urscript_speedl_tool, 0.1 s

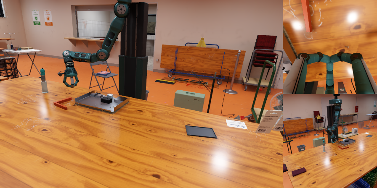R -512 430 1284, 0 100 0, -47 0 88, 0, tips 0 -7 136, 8 5 136, -8 4 135. Base. Camera 494, 2 34 94, 100 -5 0

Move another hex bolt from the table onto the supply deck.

speedl(in_tool([-0.003, -0.024, -0.010, -0.06, 0.07, -0.13]), a=5)
rq_move(255)
set_thumb([0.000, 0.000, 0.000])
set_index([0.000, 0.000, 0.000])
set_middle([0.000, 0.000, 0.000])
set_base([0.000, 0.000, 0.00])
